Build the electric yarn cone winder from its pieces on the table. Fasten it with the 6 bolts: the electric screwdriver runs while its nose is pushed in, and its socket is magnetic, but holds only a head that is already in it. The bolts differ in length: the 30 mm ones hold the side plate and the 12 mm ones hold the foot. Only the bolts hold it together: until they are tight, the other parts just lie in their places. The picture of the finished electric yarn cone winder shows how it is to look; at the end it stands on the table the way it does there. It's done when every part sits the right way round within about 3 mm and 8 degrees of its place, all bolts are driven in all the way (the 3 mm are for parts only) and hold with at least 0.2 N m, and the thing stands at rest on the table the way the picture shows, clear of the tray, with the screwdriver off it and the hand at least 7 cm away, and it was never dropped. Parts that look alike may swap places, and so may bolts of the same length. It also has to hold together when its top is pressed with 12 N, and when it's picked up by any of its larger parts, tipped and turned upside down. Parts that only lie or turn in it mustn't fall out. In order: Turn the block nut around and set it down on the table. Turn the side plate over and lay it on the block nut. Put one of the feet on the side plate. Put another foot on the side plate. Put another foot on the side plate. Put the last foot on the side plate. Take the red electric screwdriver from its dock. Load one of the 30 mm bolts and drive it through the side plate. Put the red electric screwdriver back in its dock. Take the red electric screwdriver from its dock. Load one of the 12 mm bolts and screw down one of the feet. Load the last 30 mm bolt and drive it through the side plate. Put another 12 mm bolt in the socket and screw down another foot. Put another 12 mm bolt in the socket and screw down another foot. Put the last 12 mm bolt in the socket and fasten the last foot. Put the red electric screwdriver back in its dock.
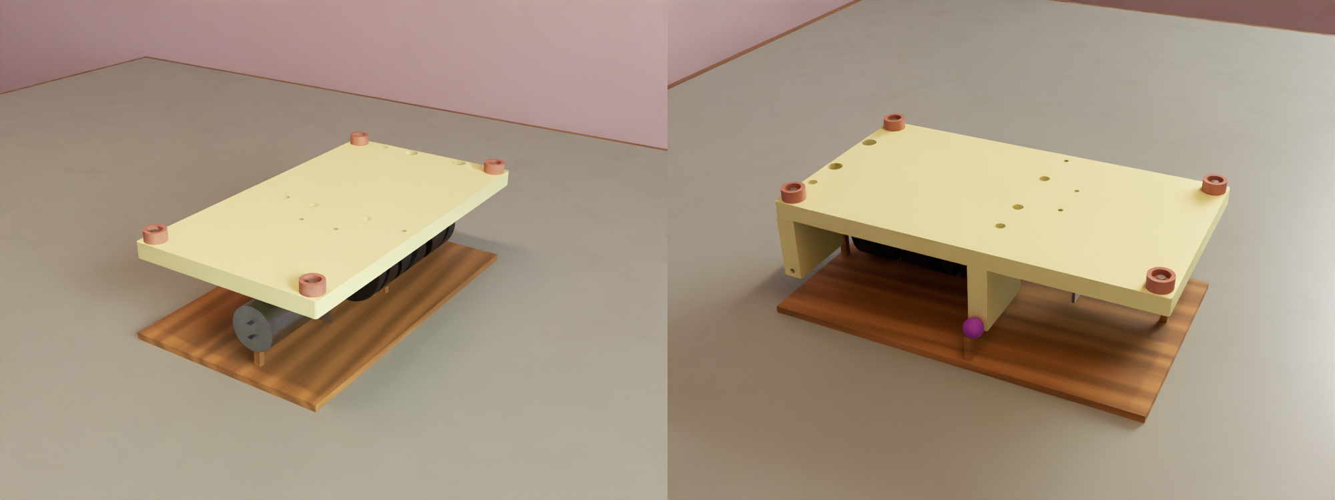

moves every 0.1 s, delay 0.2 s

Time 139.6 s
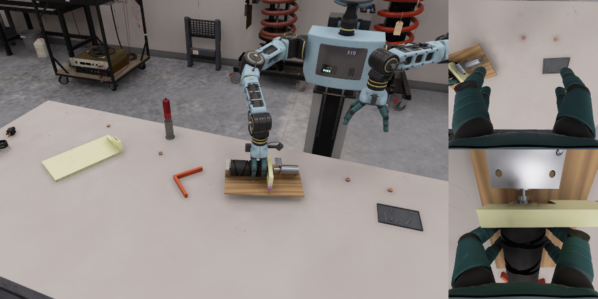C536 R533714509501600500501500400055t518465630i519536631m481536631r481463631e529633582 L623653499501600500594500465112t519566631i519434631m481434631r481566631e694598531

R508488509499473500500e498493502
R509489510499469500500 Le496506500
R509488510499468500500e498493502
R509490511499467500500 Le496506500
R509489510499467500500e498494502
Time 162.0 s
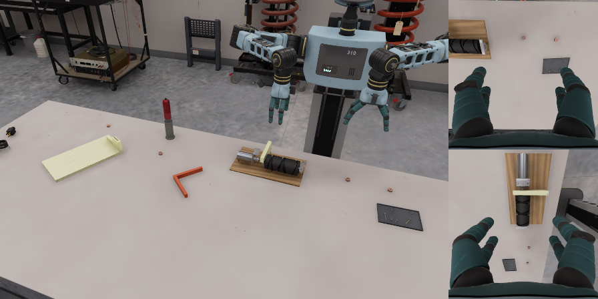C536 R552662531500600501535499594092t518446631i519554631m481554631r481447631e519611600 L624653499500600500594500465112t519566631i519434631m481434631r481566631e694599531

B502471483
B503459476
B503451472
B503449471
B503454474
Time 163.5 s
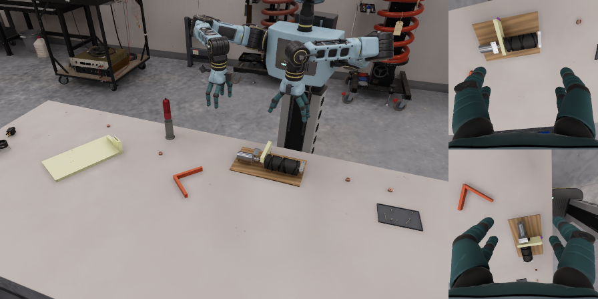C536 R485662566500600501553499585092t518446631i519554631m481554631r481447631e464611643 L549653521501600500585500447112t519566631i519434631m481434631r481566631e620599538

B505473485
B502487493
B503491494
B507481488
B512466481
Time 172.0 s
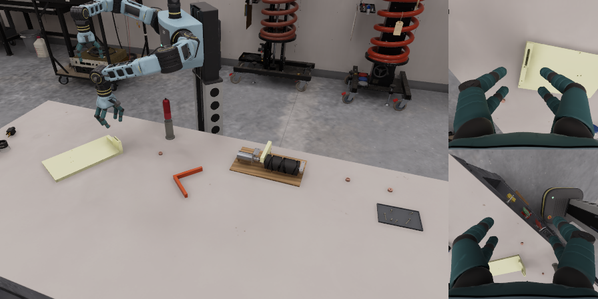C536 R321662684501600501591499542092t518446631i519554631m481554631r481447631e346611756 L374699570500600500433500426048t519532631i519468631m481468631r481532631e448623564

L504523496t500487497i500519495m500519495r500480495
L502512499t500500501i500501500m500501500r500499500
Lt500503501i500496501m500496501
L501501501500500500500
L501500501
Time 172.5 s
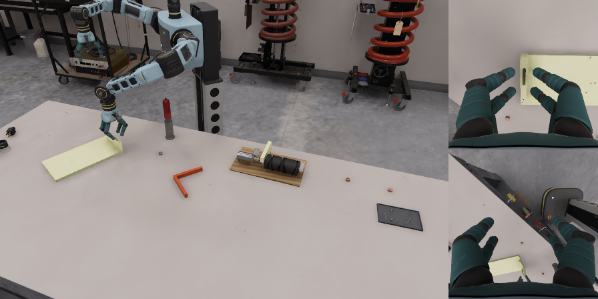C536 R321662684501600501591499542092t518446631i519554631m481554631r481447631e346611756 L376710566500600500426500433028t519523630i519480629m481480629r481520630e447626564

hold
hold
Lr500501500
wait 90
L501500501
L500505501
L499510501
L499515501
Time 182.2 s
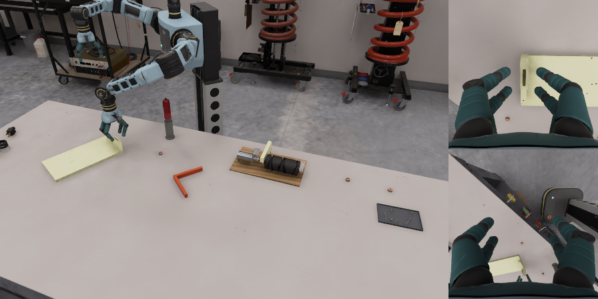C536 R321662684501600501591499542092t518446631i519554631m481554631r481447631e346611756 L376710566500600500426500433039t519528631i519472631m481472631r481528631e447626564

L499519501500501501500
L499520501
L500520501
L501519501
L501518501e496511501
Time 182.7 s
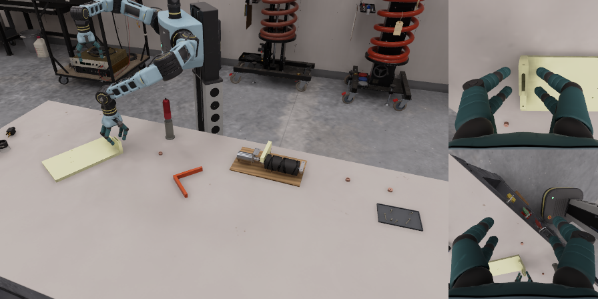C536 R321662684501600501591499542092t518446631i519554631m481554631r481447631e346611756 L375717566500600500426500433039t519528631i519472631m481472631r481528631e444629564

Re499499499 L501515501
L501511501e496508501
Re499497499 L500506500
Le499506500
Re499498499
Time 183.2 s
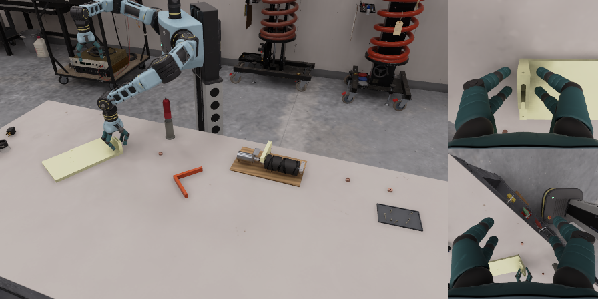C536 R321662684501600501591499542092t518446631i519554631m481554631r481447631e346611756 L375724567500600500426500433039t519528631i519472631m481472631r481528631e443631565

L501500501e500503500
hold
Lt500495500i500505500m500505500r500495500
hold
Lt500495500i500505500m500505500r500495500
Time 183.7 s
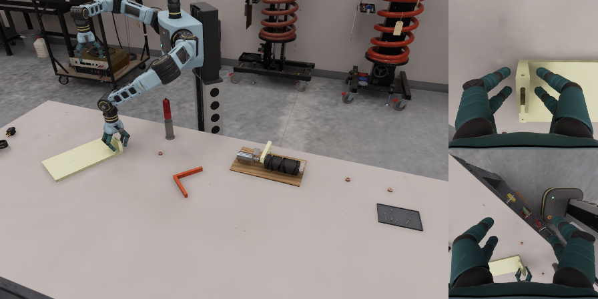C536 R321662684501600501591499542092t518446631i519554631m481554631r481447631e346612756 L375724566500600500426500433039t519528631i519472631m481472631r481528631e443632565

Lt500498500
Lt500493498i500510497m500510497r500490497
Lt500488496i500518494m500518494r500482494
Lt500486495i500521492m500521492r500479492
Lt500482493i500526488m500526488r500474488
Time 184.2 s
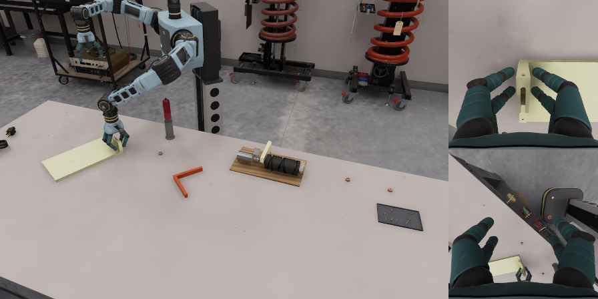C536 R321662684501600501591499542092t518446631i519554631m481554631r481447631e346612756 L375724566500600500426500433017t519517630i519484629m481484629r481516629e443632565

Lt500484493i500526486m500525486r500473486
hold
hold
hold
Lr500474485
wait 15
Le500504500
Re499497499 Le504513500
Le508521500
Le510526500
Li500525485e511528501
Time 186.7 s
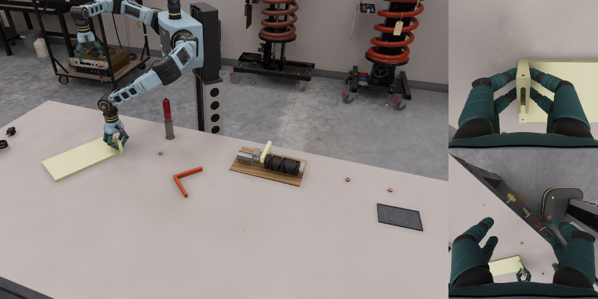C536 R321662684501600501591499542092t518446631i519554631m481554631r481447631e346611756 L375724567500600500426500433008t519513628i519489628m481489628r481512628e444635565

Lt500485494i500525485m500525486r500474485e510529502
Lt500487495i500523486m500523487e509528504
Le508528505
Lt500487494m500523486e507529506
L501498502500499500500i500524486e505527507
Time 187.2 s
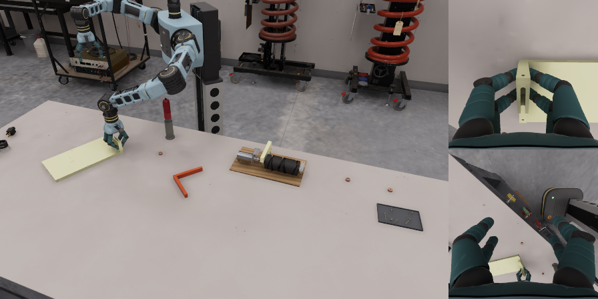C536 R321662684501600501591499542092t518446631i519554631m481554631r481447631e346611756 L375724566500600500426500433002t519510628i519491628m481492628r481510628e449646565

L499496506500498499500
L497493512501496499500
L495489520502494498500
L494486526503492497500
L493481530504491497500
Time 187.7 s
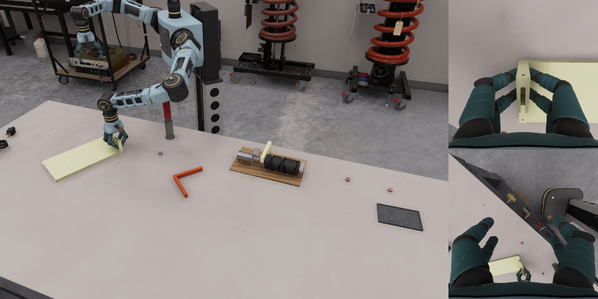C536 R321662684501600501591499542092t518446631i519554631m481554631r481447631e346611756 L375724568501600500427501431002t519510628i519492628m481492628r481510628e449653567

L493480531504490496500
L493481532504490496500
L491482533505489496500
L489481535505488496500
L487480537506487496500i500523486r500474484
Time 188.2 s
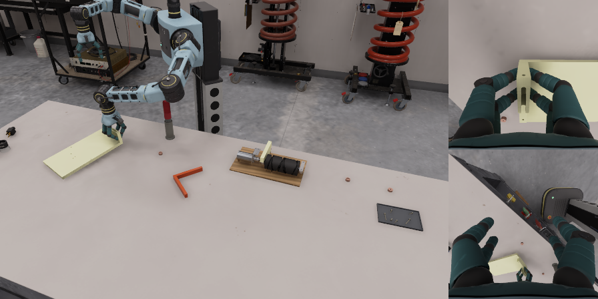C536 R321662684501600501591499542092t518446631i519554631m481554631r481447631e346611756 L372718580505600506437508422002t519510628i519492628m481492628r481510628e444654569

L484479540506486496500e475501508
L480477542507485496500
L477476544508484496500
L475475544509484496500
L473475543509483497500
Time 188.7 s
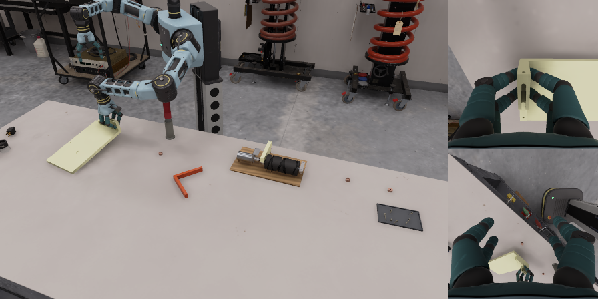C536 R321662684501600501591499542092t518446631i519554631m481554631r481447631e346611756 L365710594509598515454517413002t519511628i519492628m481492628r481511628e434655572

L471474541510482497500
L468474540510482498500
L465474539510482498500
L463473536510481499500
L461473534511481499500
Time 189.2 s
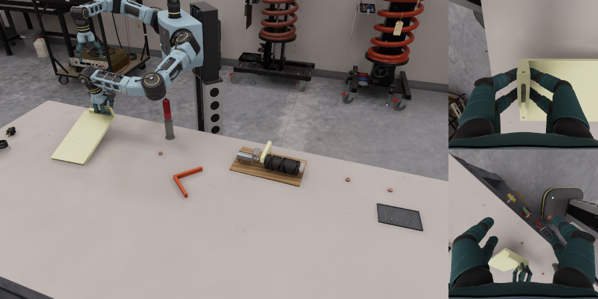C536 R321662684500600501591499542092t518446631i519554631m481554631r481447631e346611756 L353701611508595529478531407003t519511628i519492628m481492628r481511628e422655579

L459473531511480500500m500523486e471492522
L457473529511480501500
L456473526511480502500
L455473521511479502500
L456474512511478503500
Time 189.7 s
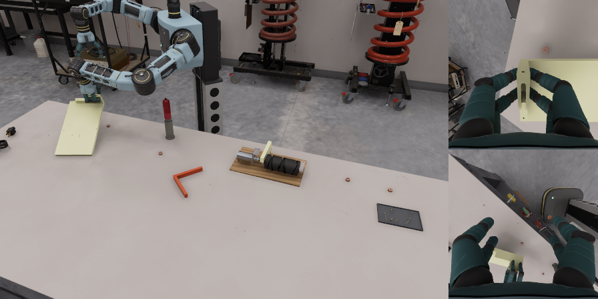C536 R321662684501600501591499542092t518446631i519554631m481554631r481447631e346611756 L336691624500590544504544410003t519511628i519492628m481492628r481511628e411652588

L458475502511477504500
L460476491510477505500
L462477482509476505500
L465479476509476505500
L467480472509476506500
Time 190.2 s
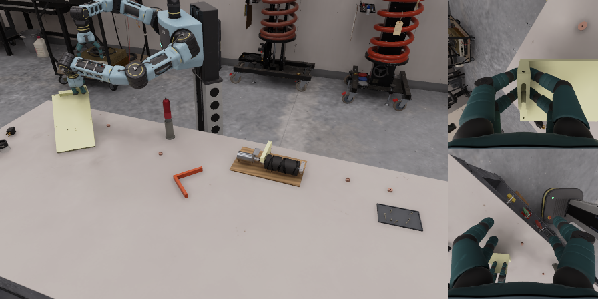C536 R321662684501600501591499542092t518446631i519554631m481554631r481447631e346611757 L319682627482582554528557423003t519511629i519492628m481491628r481511628e404648594

L471482468508476506500
L474482466508475507500
L478483465507475507500m500524485
L480484464507475508500
L484485464506475508500
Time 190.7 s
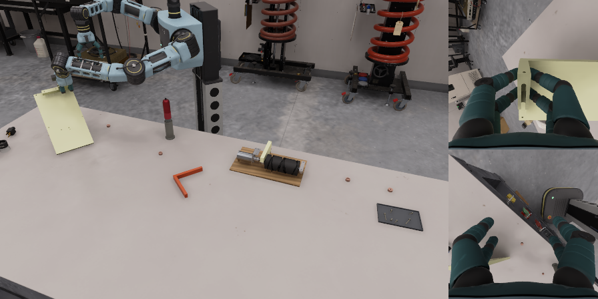C536 R321662685501600501591499542092t518446631i519554631m481554631r481447631e346611756 L305674617460574554545568442003t519511629i519492628m481491629r481510628e404646593

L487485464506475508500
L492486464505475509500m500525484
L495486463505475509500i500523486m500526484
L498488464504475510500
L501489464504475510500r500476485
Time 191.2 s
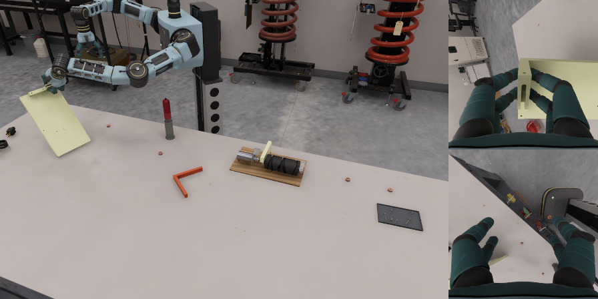C536 R321662685501600501591499542092t518446631i519554631m481554631r481447631e346611756 L298668605436564543553577465003t519511629i519492628m481490629r481509628e409649588

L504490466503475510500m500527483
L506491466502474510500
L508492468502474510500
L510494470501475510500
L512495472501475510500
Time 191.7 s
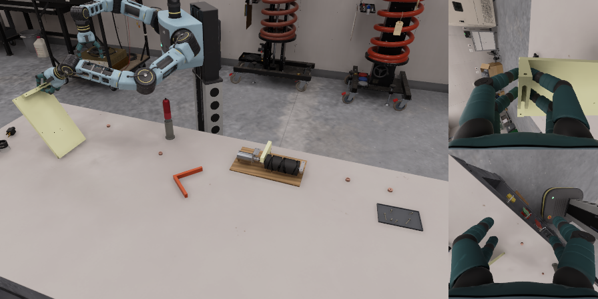C536 R321662685501600501591499542092t518446631i519554631m481554631r481447631e346611756 L297662593418552522551585487003t519511629i519491628m481489629r481509628e418654581

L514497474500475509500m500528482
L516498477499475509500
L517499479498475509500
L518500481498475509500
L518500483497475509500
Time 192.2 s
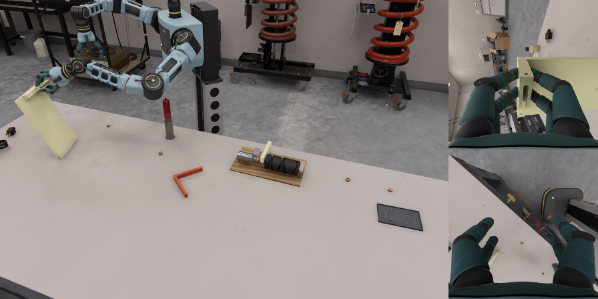C536 R321662685501600501591499542092t518446631i519554631m481554631r481447631e346611756 L301658584409540494540592503003t519510628i519491628m481489629r481509628e425660579

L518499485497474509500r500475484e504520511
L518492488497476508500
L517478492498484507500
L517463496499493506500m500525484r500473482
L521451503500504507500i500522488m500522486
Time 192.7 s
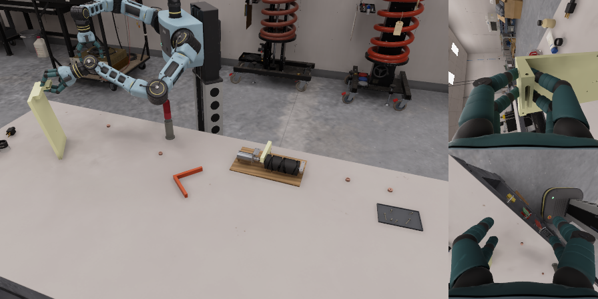C536 R321662685501600501591499542092t518446631i519554631m481554631r481447631e346611756 L308655580411528464525596512003t519510629i519491627m481491628r481511629e427667582

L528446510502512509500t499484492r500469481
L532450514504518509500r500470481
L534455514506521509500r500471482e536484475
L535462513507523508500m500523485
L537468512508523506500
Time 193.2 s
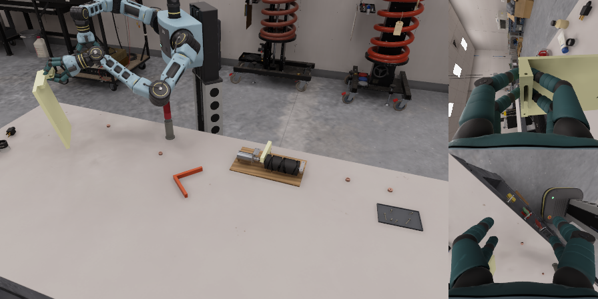C536 R321662684500600501591499542092t518446631i519554631m481554631r481447631e346611757 L316639582406521474517597515004t518512629i519492628m481492628r481512629e435663576

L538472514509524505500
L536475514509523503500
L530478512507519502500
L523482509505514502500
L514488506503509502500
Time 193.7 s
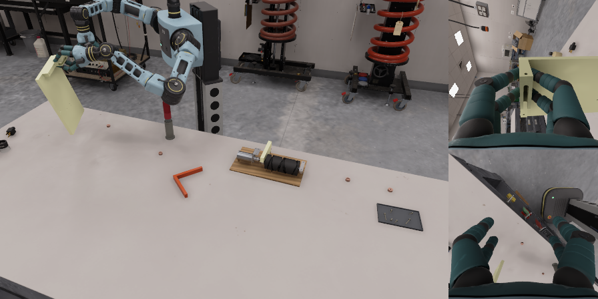C536 R321662684501600501591499542092t518446631i519554631m481554631r481447631e346611757 L330628587401516507517596522004t518512629i519492628m481492628r481512628e451654568

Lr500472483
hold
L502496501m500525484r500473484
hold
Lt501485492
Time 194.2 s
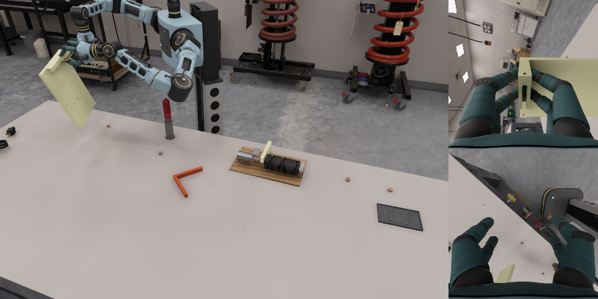C536 R321662684501600501591499542092t518446631i519554631m481554631r481447631e346611756 L334625589403515517518595523004t518511629i519492628m481491629r481511628e455652567

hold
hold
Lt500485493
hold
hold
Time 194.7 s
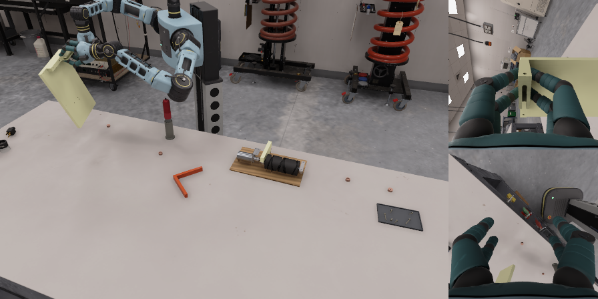C536 R321662684501600501591499542092t518446631i519554631m481554631r481447631e346611756 L334625589403514517518596523004t519512628i519492628m481491629r481511628e455652567

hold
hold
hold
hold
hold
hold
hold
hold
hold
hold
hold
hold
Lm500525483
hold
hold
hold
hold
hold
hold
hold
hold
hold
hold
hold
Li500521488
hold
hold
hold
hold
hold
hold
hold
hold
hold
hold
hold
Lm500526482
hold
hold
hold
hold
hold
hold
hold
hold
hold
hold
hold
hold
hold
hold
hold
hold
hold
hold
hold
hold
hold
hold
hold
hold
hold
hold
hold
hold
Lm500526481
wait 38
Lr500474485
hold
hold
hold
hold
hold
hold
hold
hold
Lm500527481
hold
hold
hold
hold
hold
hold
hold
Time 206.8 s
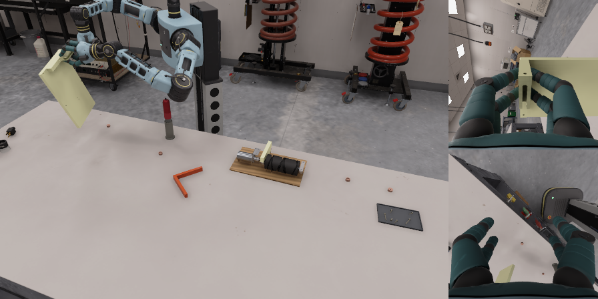C536 R321662684501600501591499542092t518446631i519554631m481554631r481447631e346611756 L334625589403514517518596523004t519512628i519492628m481491628r481511628e455652567

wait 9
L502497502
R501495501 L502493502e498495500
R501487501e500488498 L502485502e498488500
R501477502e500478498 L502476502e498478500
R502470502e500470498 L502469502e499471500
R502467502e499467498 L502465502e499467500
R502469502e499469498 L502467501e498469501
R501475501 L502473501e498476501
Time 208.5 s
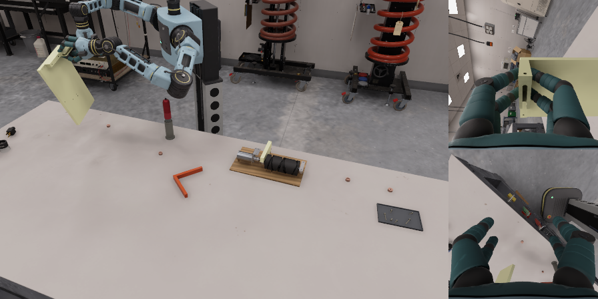C536 R321655684500600501591499542092t518446631i519554631m481554631r481447631e346603756 L334618589403514517518596523004t519512628i519492628m481491628r481511628e455644566

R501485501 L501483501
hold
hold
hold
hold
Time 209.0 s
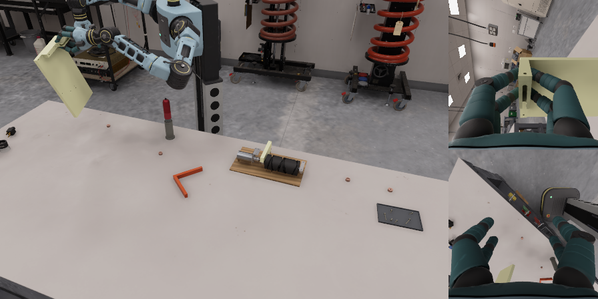C536 R321648684501600501591499542092t518446631i519554631m481554631r481447631e346596756 L334611589403514517518596523004t519512628i519492628m481491628r481511628e455638566

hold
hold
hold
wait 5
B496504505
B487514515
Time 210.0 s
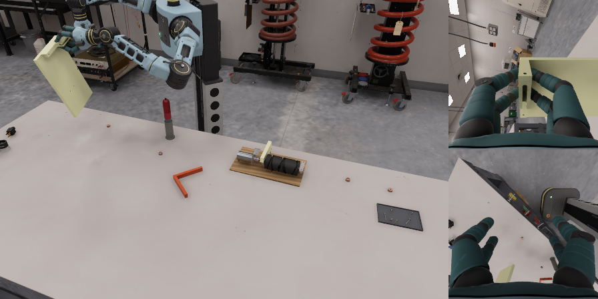C536 R321648684501600501591499542092t518446631i519554631m481554631r481447631e346596756 L334610589403514517518596523004t519512628i519492628m481491628r481511628e454638566

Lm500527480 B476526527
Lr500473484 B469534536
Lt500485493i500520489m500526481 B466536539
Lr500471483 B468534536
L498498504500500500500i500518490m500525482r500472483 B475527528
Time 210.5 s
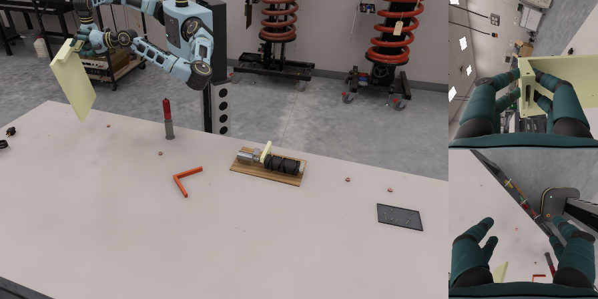C536 R341647663500600501586499551092t518446631i519554631m481554631r481447631e358596739 L363610570401514507515596525004t519513629i519493628m481492627r481512629e486637561

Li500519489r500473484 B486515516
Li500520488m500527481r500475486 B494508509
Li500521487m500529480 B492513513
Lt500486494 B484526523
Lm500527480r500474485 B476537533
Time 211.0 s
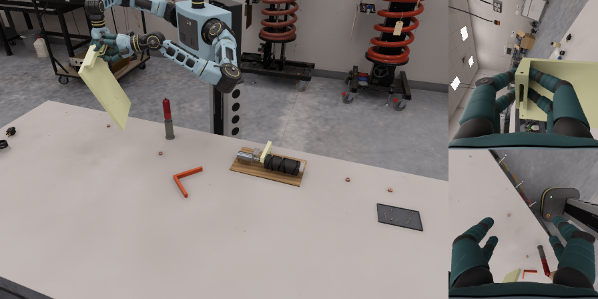C536 R352649652501600501582499557092t518446631i519554631m481554631r481447631e367597726 L381611561401515500515595526004t519512628i519492629m481491628r481511628e505638558

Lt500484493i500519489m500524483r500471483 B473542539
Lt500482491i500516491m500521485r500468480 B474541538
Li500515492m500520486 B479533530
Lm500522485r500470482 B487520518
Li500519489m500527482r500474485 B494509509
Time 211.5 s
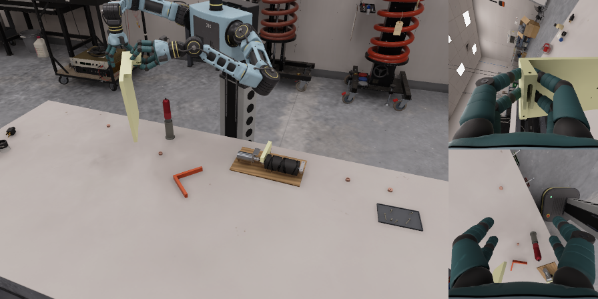C536 R385646625499600502574500567092t518446631i519554631m481554631r481447631e384596703 L425610538402513487509596528004t518513629i519492628m481491628r481511628e544637554

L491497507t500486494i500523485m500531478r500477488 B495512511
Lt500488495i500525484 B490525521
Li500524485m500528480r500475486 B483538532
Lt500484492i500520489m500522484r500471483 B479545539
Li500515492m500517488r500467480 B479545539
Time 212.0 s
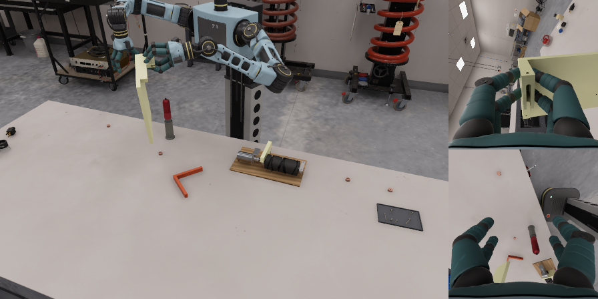C536 R394649614501600501569499572092t518446631i519554631m481554631r481447631e394596690 L440610531403515480509595529004t519514630i519494626m481497625r481516631e565638553

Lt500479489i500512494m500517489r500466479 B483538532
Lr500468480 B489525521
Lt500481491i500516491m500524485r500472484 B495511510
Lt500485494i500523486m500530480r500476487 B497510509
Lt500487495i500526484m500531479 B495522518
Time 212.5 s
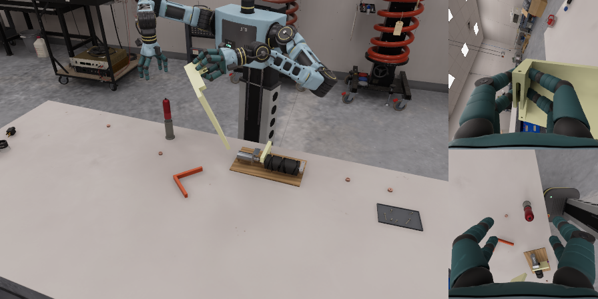C536 R422647596500600501562499579092t518446631i519554631m481554631r481447631e410597672 L478610517406514471506596529005t518510627i519489630m481488629r481509627e593638552

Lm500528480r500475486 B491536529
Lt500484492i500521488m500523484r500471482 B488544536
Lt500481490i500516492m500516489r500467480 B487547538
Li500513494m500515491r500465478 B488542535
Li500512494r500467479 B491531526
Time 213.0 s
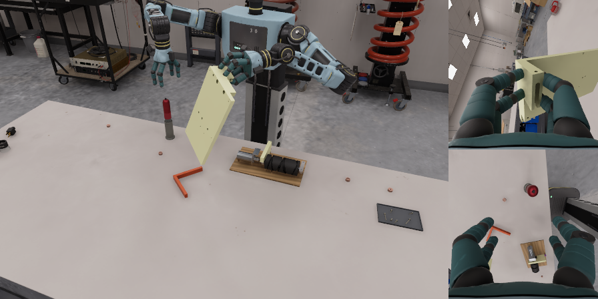C536 R448647576499600501553499585092t518446631i519554631m481554631r481447631e428596651 L511610504409514460501595530004t518516631i519496626m481496625r481516630e624637553

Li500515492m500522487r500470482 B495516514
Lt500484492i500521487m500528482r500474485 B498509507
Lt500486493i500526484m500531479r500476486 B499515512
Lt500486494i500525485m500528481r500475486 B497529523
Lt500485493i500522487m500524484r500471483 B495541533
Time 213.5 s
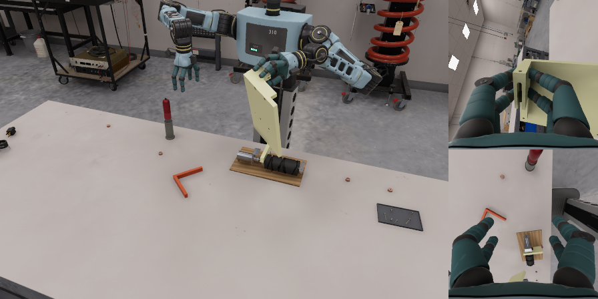C536 R461648568501600501547499588092t518446631i519554631m481554631r481447631e440596640 L528610501412515455501596529004t519512628i519491629m481492628r481513629e640638553

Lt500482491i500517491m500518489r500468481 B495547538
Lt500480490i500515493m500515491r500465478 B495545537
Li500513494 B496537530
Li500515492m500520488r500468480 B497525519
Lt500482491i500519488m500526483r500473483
